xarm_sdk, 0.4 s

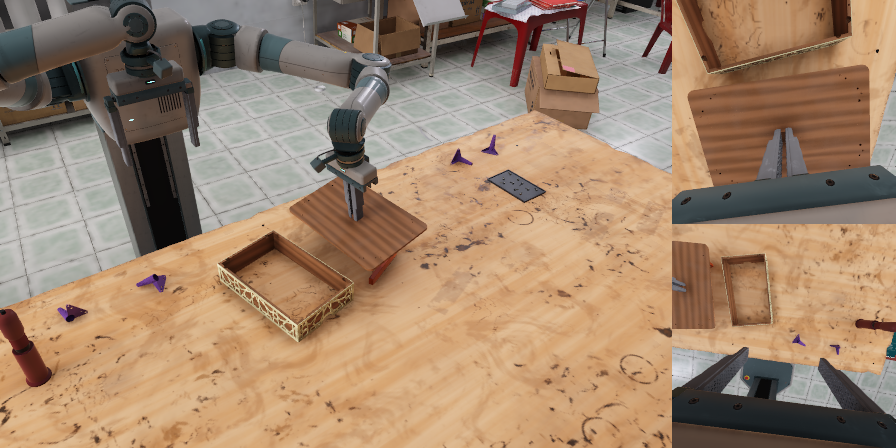R 514 -95 1133, 0 0 -100, 0 -100 0, 128. L 639 305 880, -3 14 -99, -99 -13 1, 7. Base. Camera 1503 -330 1684, -66 44 -62, 55 83 0
right.set_servo_cartesian([514.0, -95.1, 1132.8, 179.8, 0.2, -0.3])
right.set_gripper_position(850)
left.set_servo_cartesian([638.7, 304.6, 880.4, 179.4, 8.2, -82.7])
left.set_gripper_position(49)
base.move(0.0, 0.0, 0.0)

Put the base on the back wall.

right.set_servo_cartesian([513.7, -95.4, 1132.9, 179.9, 0.2, -0.2])
left.set_servo_cartesian([649.4, 193.1, 900.0, 179.5, 11.5, -79.3])
left.set_gripper_position(1)
